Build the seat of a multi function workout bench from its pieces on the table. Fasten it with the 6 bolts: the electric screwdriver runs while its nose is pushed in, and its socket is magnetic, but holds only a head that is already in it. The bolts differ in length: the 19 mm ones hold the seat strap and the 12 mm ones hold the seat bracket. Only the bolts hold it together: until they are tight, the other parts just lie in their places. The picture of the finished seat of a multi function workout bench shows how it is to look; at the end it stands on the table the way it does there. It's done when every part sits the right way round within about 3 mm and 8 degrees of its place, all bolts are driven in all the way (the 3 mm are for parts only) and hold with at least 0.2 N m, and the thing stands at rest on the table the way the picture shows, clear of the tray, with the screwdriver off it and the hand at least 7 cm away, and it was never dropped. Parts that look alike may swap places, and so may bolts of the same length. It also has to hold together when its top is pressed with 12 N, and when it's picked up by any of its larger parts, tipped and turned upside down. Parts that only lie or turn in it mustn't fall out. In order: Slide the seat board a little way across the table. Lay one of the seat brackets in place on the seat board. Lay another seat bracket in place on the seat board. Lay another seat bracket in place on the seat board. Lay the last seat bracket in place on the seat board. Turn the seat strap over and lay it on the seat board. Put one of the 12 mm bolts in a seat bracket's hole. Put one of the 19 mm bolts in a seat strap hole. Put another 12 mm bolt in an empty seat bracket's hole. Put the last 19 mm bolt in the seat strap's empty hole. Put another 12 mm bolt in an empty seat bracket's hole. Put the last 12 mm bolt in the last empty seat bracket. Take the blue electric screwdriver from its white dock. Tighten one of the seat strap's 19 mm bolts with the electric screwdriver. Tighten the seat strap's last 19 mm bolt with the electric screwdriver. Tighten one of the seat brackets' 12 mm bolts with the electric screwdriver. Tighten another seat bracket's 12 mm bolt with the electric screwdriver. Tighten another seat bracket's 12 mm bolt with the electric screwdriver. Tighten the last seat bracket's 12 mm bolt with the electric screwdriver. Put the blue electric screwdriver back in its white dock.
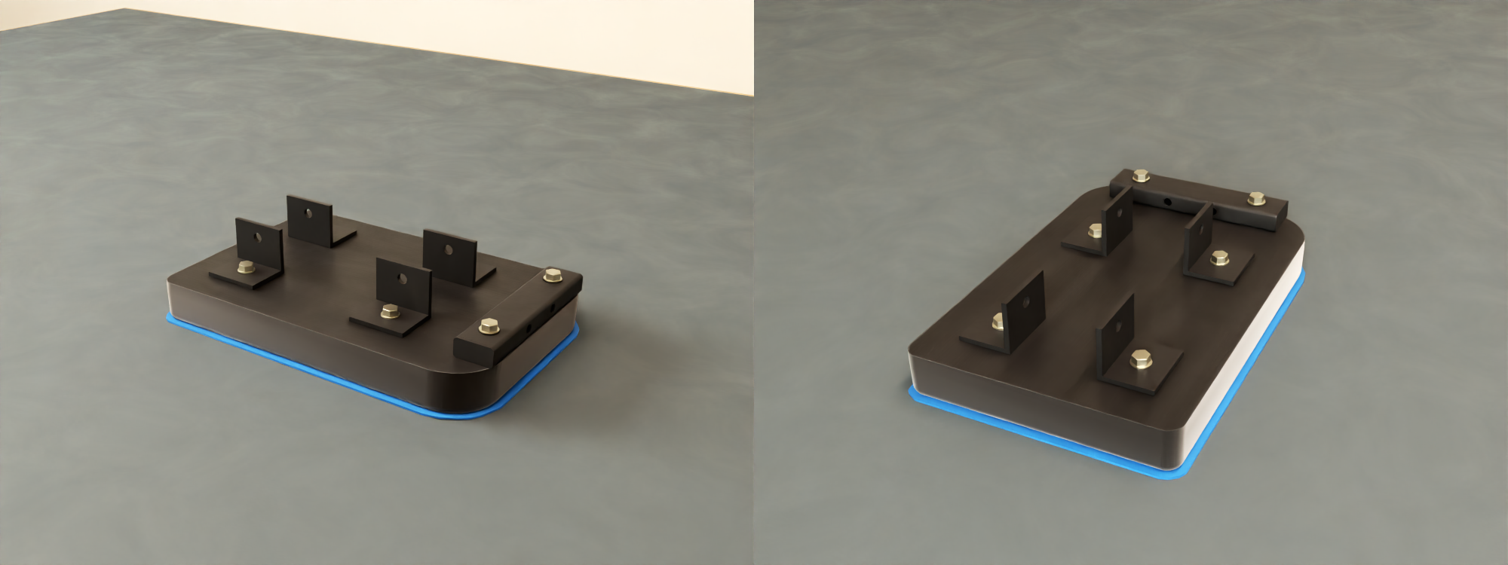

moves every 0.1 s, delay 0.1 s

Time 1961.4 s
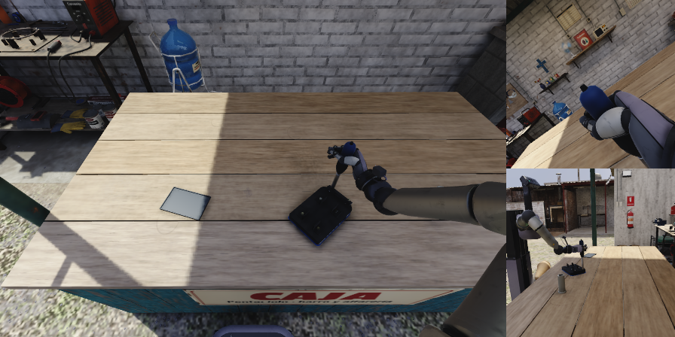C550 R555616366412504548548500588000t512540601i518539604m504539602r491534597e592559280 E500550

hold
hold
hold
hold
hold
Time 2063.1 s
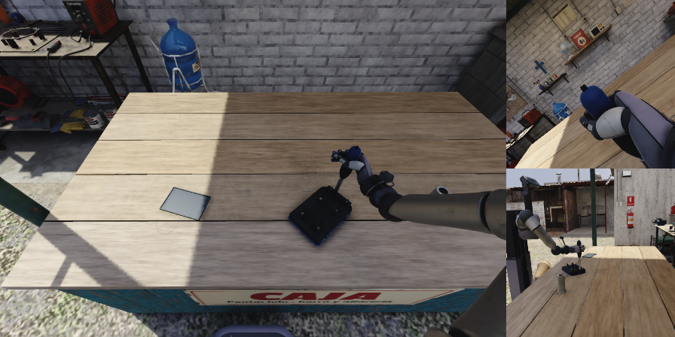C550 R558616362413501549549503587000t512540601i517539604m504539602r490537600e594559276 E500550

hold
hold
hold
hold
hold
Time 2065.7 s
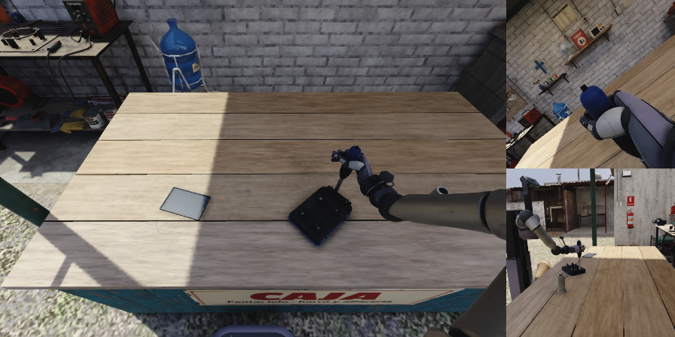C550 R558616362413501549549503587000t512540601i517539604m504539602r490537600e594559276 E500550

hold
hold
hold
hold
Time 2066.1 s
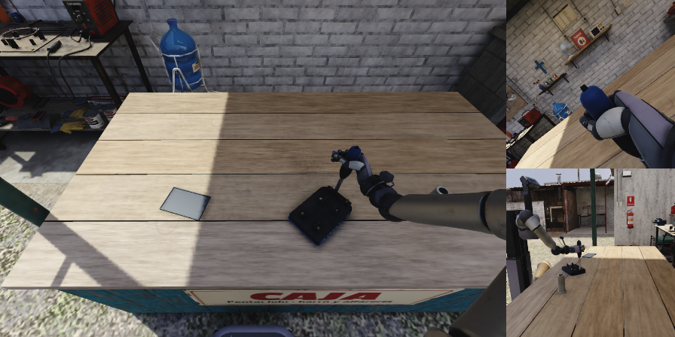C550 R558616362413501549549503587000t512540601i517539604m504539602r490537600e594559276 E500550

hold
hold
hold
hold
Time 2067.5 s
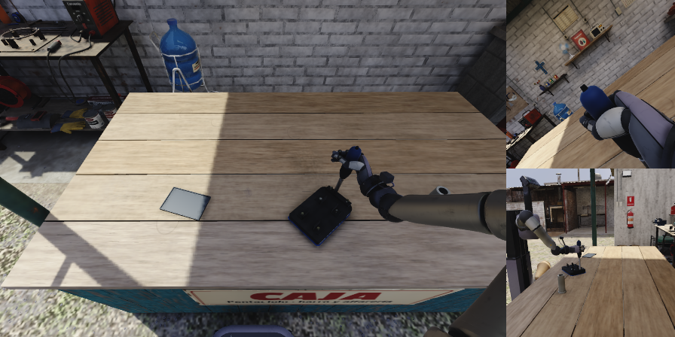C550 R558616362413501549549503587000t512540601i517539604m504539602r490537600e594559276 E500550

R498501499
R498500499
R498500500r500499500
hold
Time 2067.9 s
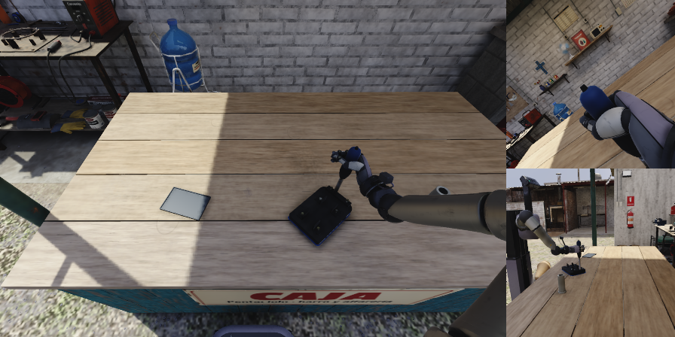C550 R557616361413501549549503587000t512540601i517539604m504539602r490537600e594559276 E500550

R499500499
Ri498474482r501498499
R500500499
hold
R501500500
R500501500
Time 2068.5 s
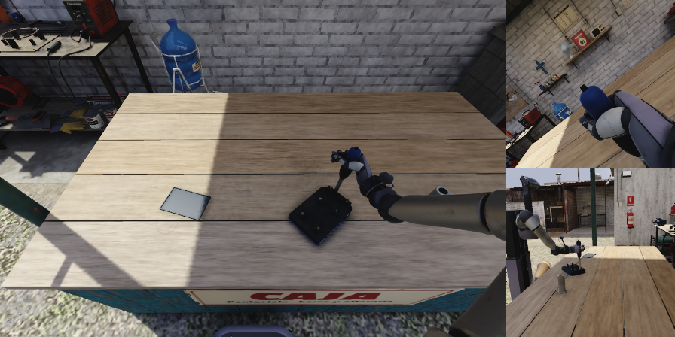C550 R558616361413501549549503587000t512540601i517539604m504539602r491536599e594559276 E500550

hold
hold
R499500501
hold
hold
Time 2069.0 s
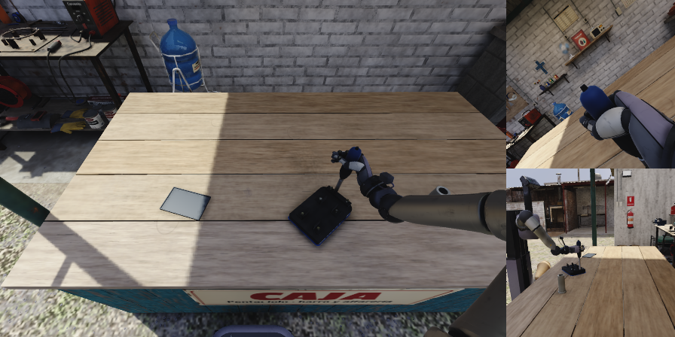C550 R558617362413501549549503587000t512540601i517539604m504539602r491536599e594559277 E500550

hold
hold
Rr500499499
hold
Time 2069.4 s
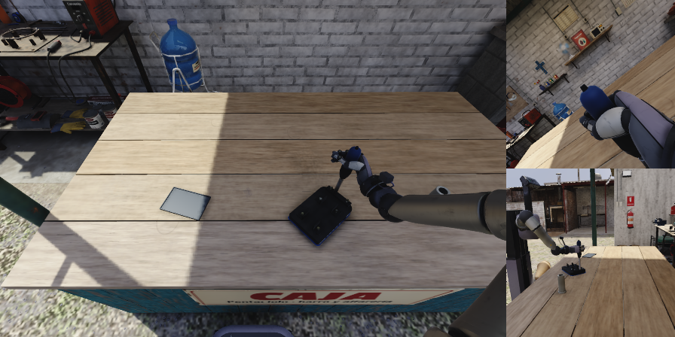C550 R558617362413501549549503587000t512540601i517539604m504539602r491535599e594559277 E500550

hold
hold
hold
hold
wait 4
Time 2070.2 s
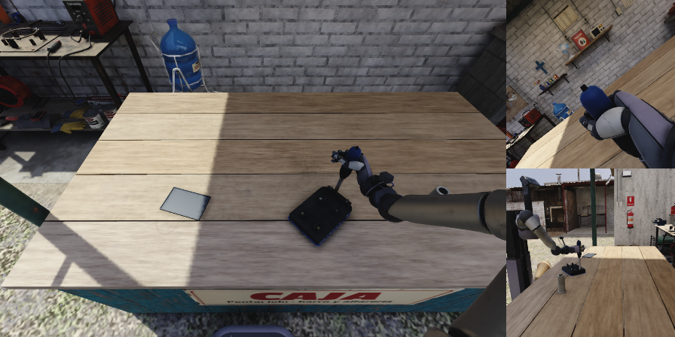C550 R558617362413501549549503587000t512540601i517539604m504539602r491535598e594559277 E500550

hold
hold
hold
hold
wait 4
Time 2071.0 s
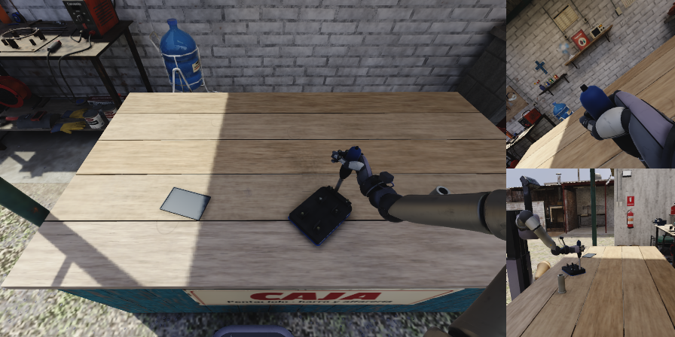C550 R558617362413501549549503587000t512540601i517539604m504539602r491535598e594559277 E500550

hold
hold
hold
hold
Rt511523487r500499499
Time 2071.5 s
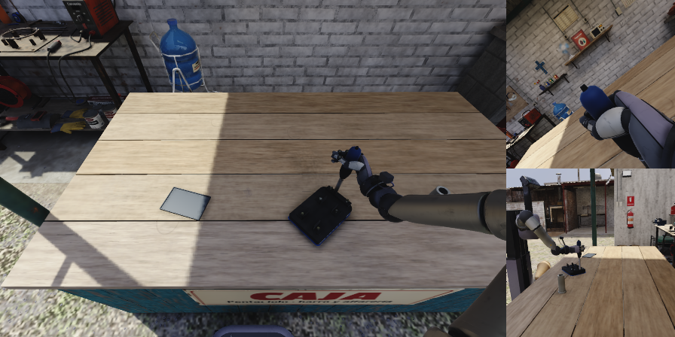C550 R558617362413501549549503587000t512540601i517539604m504539602r491535598e594559277 E500550

hold
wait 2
Rr500501500
hold
hold
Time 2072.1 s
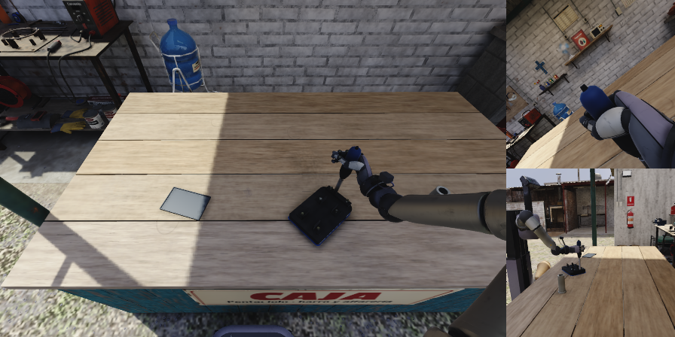C550 R558617362413501549549503587000t512540601i517539604m504539602r491535597e594559277 E500550

hold
hold
hold
hold
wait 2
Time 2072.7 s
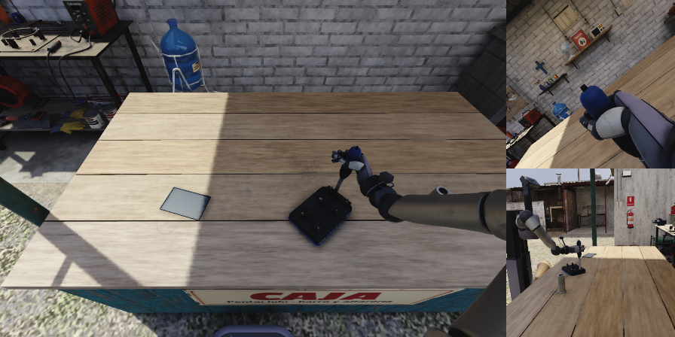C550 R558617362413501549549503587000t512540601i517539604m504539602r491535597e594559277 E500550

hold
hold
hold
hold
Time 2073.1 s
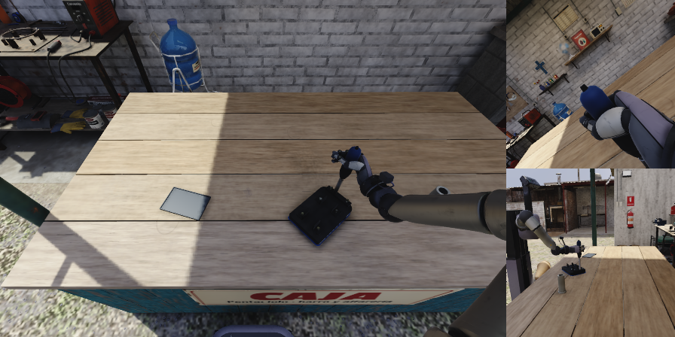C550 R558617362413501549549503587000t512540601i517539604m504539602r491535597e594559277 E500550

hold
hold
hold
hold
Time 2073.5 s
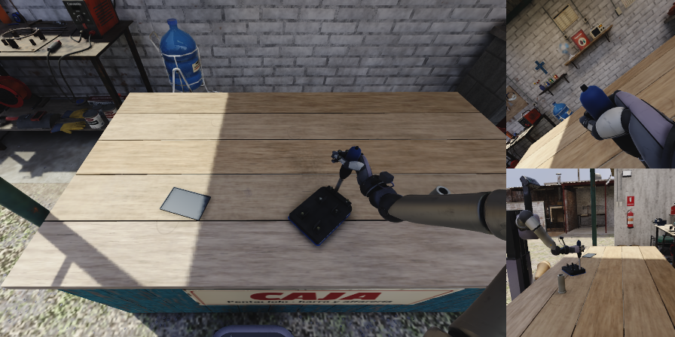C550 R558617362413501549549503587000t512540601i517539604m504539602r491535597e594559277 E500550

hold
hold
hold
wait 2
Ri498475483
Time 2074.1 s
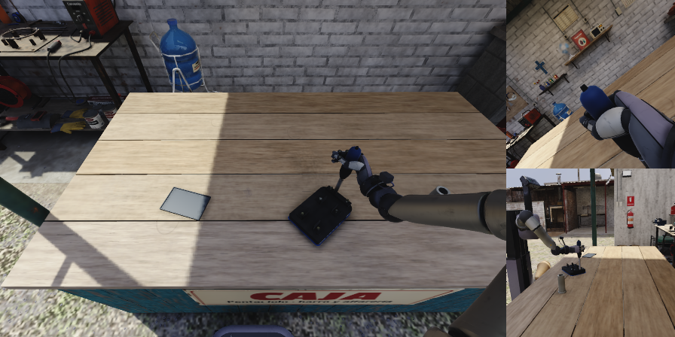C550 R558617362413501549549503587000t512540601i517539604m504539602r491535597e594559277 E500550

hold
hold
hold
hold
hold
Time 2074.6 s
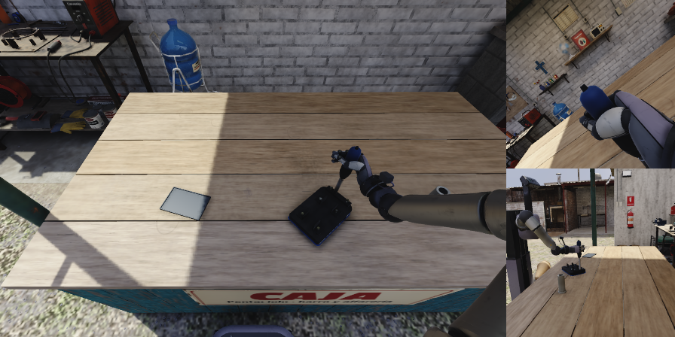C550 R558617362413501549549503587000t512540601i517539604m504539602r491535597e594559277 E500550

hold
hold
hold
hold
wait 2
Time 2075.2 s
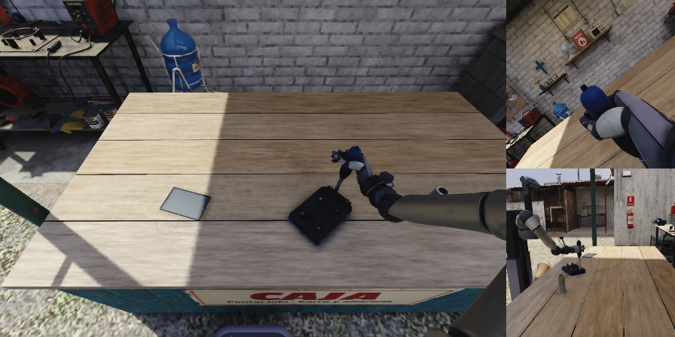C550 R558617362413501549549503587000t512540601i517539604m504539602r491535597e594559277 E500550

hold
hold
hold
hold
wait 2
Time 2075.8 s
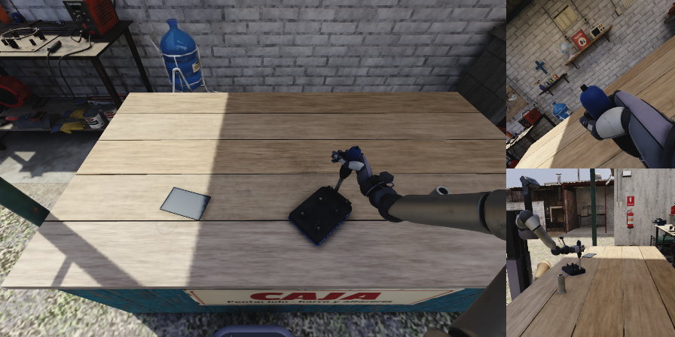C550 R558617362413501549549503587000t512540601i517539604m504539602r491535597e594559277 E500550

hold
hold
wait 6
Rr500501500
hold
